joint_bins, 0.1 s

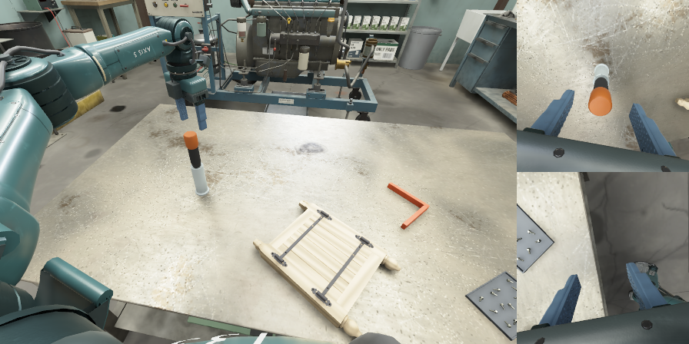R joints 59 77 -79 124 -113 83 121, 350 -350 106, 4 -13 -99, -95 -32 0, 60. L joints 97 51 -93 56 -87 94 -10, 560 446 262, 0 0 -100, -27 -96 0, 72. Torso joints 406. Base. Head 25 41. Camera 106 35 582, 68 32 -66, 42 -91 0

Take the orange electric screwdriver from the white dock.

128 128 128 128 128 128 128 140 125 133 128 135 128 125 130 167 128 128 128 128 128 128
